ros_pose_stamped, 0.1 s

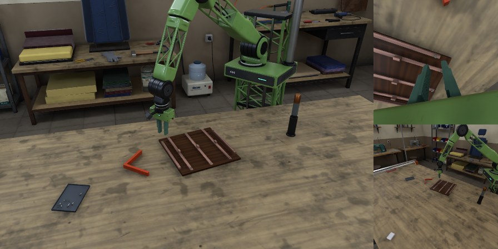R 871 -39 70, 1 0 -100, 11 -99 0, 26. Base. Camera 1820 861 874, -68 -54 -50, -62 79 -1
pose: {position: {x: 0.8713, y: -0.0392, z: 0.0698}, orientation: {x: -0.998, y: -0.057, z: -0.004, w: 0.002}}
gripper: {position: 0.0260}
base: {forward: 0.0000, left: 0.0000, turn_left: 0.000}

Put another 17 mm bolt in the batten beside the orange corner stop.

pose: {position: {x: 0.8715, y: -0.0390, z: 0.0696}, orientation: {x: -0.998, y: -0.057, z: -0.004, w: 0.002}}
base: {forward: 0.0057, left: -0.0042, turn_left: 0.005}
